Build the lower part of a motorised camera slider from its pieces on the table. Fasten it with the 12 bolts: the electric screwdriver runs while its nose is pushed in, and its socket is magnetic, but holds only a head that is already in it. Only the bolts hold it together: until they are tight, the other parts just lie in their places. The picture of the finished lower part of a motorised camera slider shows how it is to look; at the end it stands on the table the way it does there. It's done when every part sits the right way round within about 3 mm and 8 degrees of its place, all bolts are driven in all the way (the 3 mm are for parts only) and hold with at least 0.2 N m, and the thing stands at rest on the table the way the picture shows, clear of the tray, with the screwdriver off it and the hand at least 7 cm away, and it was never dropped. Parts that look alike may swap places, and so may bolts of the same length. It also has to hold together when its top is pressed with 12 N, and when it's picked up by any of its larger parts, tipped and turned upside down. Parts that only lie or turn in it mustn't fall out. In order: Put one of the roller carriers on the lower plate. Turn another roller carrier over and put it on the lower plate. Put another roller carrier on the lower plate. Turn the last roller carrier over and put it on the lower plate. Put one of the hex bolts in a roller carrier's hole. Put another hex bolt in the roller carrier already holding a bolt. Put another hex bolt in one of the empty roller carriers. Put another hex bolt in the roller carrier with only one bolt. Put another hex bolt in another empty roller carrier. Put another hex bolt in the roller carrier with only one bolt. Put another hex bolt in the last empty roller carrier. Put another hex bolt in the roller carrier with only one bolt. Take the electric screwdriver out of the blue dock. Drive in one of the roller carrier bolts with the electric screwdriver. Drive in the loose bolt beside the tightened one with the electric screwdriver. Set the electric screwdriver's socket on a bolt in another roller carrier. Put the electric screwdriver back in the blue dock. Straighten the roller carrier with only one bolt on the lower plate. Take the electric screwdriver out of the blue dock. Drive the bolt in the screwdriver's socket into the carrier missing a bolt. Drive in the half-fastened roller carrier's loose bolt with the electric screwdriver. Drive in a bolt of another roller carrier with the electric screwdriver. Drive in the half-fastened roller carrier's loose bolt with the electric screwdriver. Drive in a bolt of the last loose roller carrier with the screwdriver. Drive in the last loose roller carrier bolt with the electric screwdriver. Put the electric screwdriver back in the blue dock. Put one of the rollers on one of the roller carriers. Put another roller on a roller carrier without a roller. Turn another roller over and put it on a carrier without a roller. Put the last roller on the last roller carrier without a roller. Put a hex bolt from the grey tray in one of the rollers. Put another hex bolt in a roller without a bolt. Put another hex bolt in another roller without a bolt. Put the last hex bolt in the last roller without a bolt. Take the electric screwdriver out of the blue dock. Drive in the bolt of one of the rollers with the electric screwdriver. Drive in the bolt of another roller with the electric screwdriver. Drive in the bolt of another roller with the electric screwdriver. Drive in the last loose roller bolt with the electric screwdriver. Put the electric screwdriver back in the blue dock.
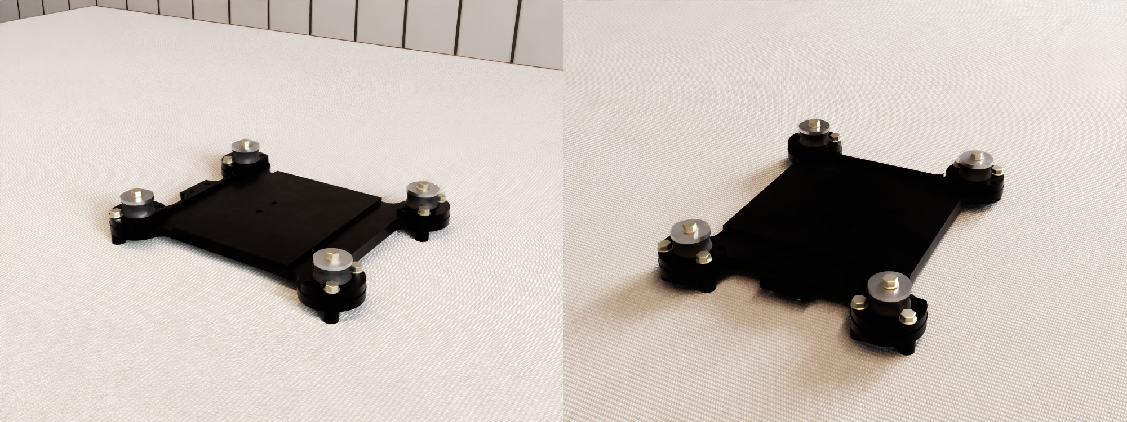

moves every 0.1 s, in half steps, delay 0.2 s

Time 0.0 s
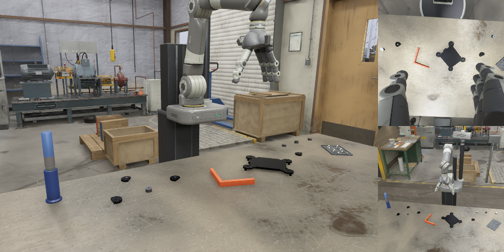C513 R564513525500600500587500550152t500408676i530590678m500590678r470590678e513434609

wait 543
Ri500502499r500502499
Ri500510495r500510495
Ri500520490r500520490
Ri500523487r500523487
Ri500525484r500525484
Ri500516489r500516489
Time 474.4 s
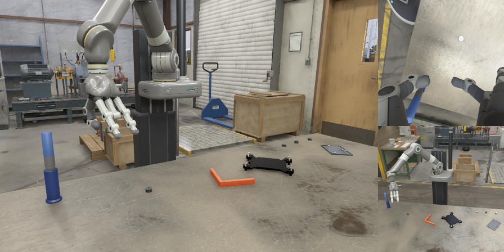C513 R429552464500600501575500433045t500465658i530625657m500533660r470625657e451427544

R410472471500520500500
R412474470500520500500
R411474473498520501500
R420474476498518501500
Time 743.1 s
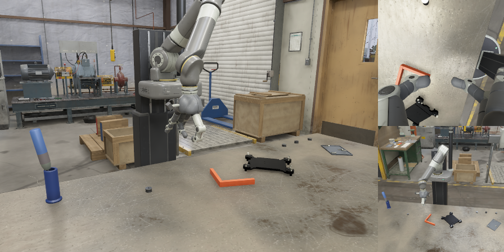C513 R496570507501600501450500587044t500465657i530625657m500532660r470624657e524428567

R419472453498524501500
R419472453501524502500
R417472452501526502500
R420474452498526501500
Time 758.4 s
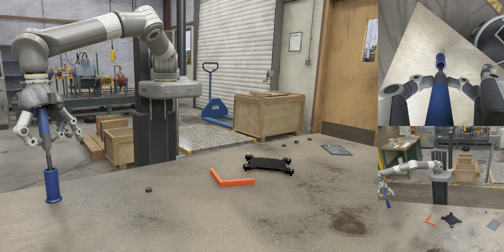C513 R392557454503600499549499587023t500474658i530603673m500521660r470595676e461466518

R514426507501490502500
R537440519500472500500
R560460531502458499500
R572476536503448500500
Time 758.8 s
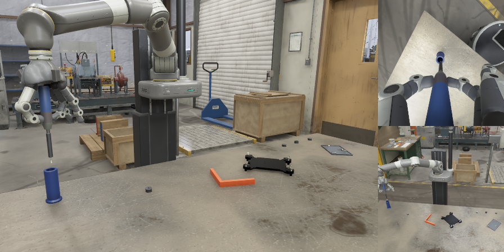C513 R396540456500600498540502592023t500474658i530603673m500521660r470595676e468452523

R575486539501444502500
R576490540502444499500
R575488542502446499500
R575490539502446499500
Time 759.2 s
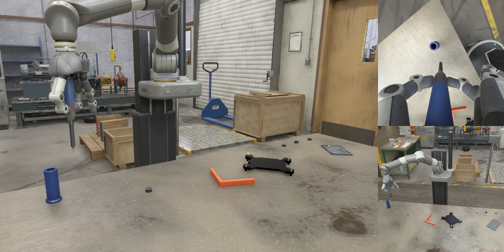C513 R411537464500600498504502600023t500474658i530603673m500521660r470595676e478442529

R575490539503444500500
R575490539503444500500
R575492539502446499500
R575492539502446499500
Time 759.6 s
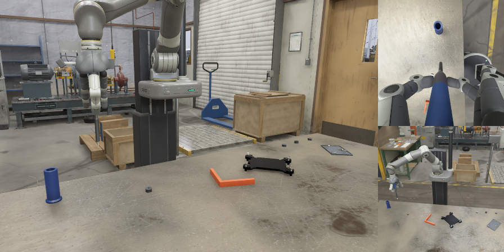C513 R427535472500600499462501592023t500474658i530603673m500521660r470595676e486429541

R575492539502446499500
R575492539500446500500
R576494540501444502500
R578496539503444500500
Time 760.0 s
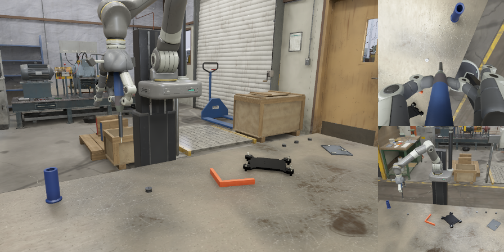C513 R446533482501600499423501564023t500474658i530603673m500521660r470595676e490417557

R578498539502446499500
R575500539502446499500
R573498540502446499500
R573498540502446499500
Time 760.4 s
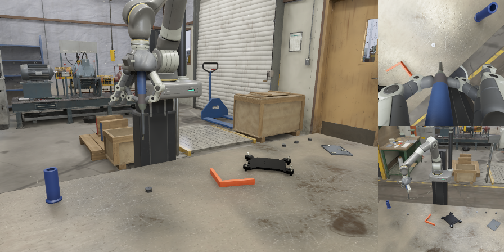C513 R461533490500600499405501531023t500474658i530603673m500521660r470595676e491412567

R575498539500446500500
R573498540500446500500
R573496540502446499500
R575498539502446499500
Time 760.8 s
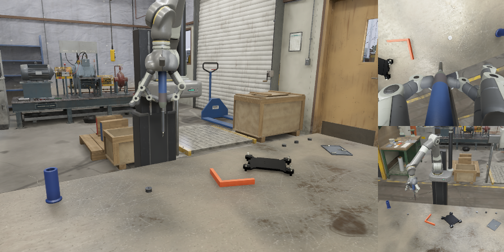C513 R478533498500600500401500488023t500474658i530603673m500520660r470595676e489407577

R575498539502444499500
R575500539502444499500
R572502539502446499500
R573504540500446500500
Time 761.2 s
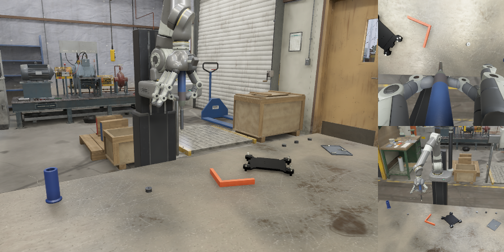C513 R497533508500600500418501443023t500474658i530603673m500520660r470595676e487404586

R575506539500446500500
R575512539502446499500
R573516537502446499500
R572518539502446499500
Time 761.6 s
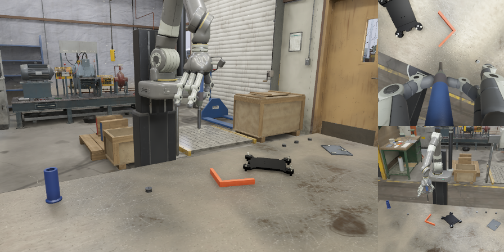C513 R512535516500600500445500417023t500474658i530603673m500520660r470595676e488403588

R573522540500446500500
R573528540500446500500
R572534539500446497500
R571538537500448497500
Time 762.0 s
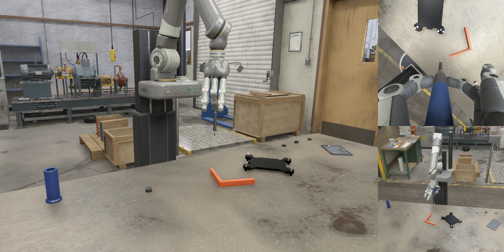C513 R528540524499600501484501401023t500474658i530603673m500520660r470595676e492404588

R568540537502448499500
R568544534500450500500
R568546534499452498500
R565546537500452497500
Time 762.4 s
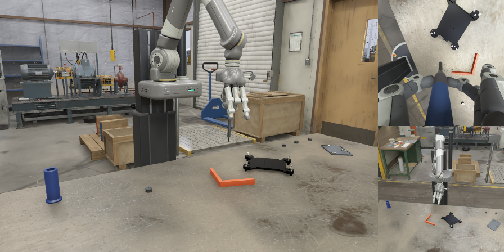C513 R546550533499600501530501405023t500474658i530603673m500520660r470595676e504409585

R561544535500452497500
R558542532500456497500
R550534526500464500500
R533522517500476500500
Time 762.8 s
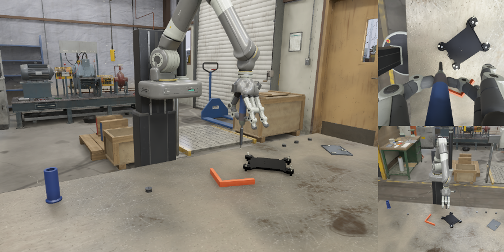C513 R559560540499600501559501420023t500474658i530603673m500520660r470595676e511413582

R516510510500488497500
R504502502500496497500
R499498498
hold
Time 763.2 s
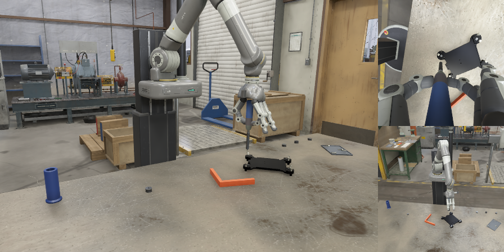C513 R565564544499600501572501430023t500474658i530603673m500520660r470595676e517417580

hold
hold
hold
hold
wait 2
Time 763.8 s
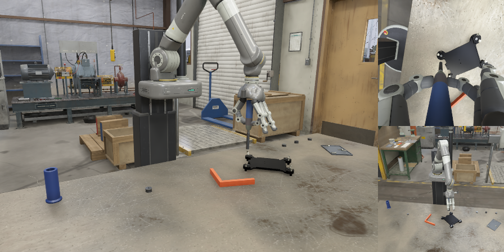C513 R565564544499600501572501430023t500474658i530603673m500520660r470595676e517417580

hold
hold
hold
hold
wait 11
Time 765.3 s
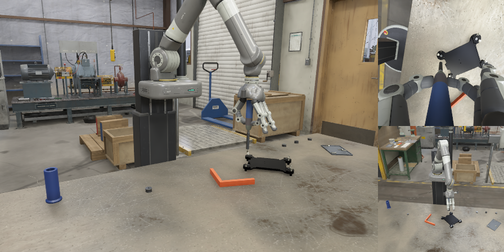C513 R565564544499600501572501430023t500474658i530603673m500520660r470595676e517417580

hold
hold
hold
hold
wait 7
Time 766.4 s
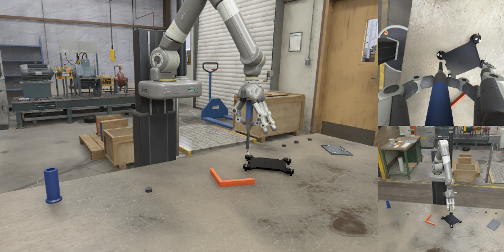C513 R565564544499600501572501430023t500474658i530603673m500520660r470595676e517417580

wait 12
Rt500515493
Rm500475484
hold
hold
hold
hold
hold
hold
hold
hold
hold
hold
hold
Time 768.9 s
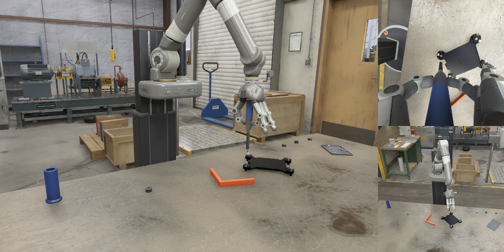C513 R565564544499600501572501430023t500474658i530603673m500520660r470595676e517417580

hold
hold
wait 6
R501500502
R504506505
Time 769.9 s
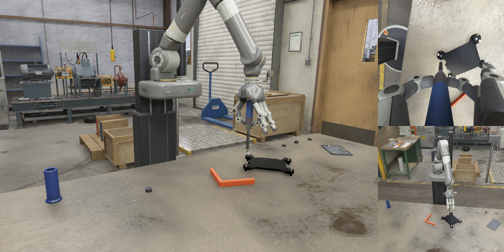C513 R565564544499600501572501430023t500474658i530603673m500520660r470595676e517417580

R506510508
R507512505498500501500
R505510503
R501508502
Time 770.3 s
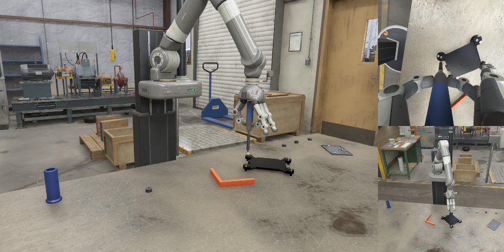C513 R566566545499600501572501430023t500474658i530603673m500520660r470595676e518418580

R500506500
hold
hold
hold
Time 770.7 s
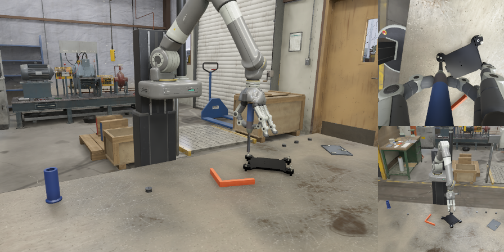C513 R567568545499600500572501430023t500474658i530603673m500520660r470595676e520419579

hold
hold
hold
hold
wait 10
